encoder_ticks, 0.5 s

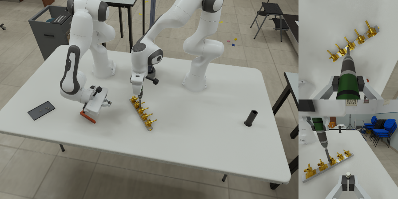R joints 32 23 -29 138 94 87 23, 499 -150 155, 0 98 -20, 100 0 0, 3. L joints 3 -2 44 140 3 41 -44, 391 15 214, 0 0 -100, 100 3 0, 31. Camera 1295 226 1075, -69 -12 -72, -19 98 2
2412,2307,1718,3618,3120,3041,2306,3,2077,2021,2545,3642,2078,2520,1548,31

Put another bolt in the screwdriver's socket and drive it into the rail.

2413,2307,1718,3618,3120,3040,2306,0,2086,1963,2533,3620,2126,2586,1513,0
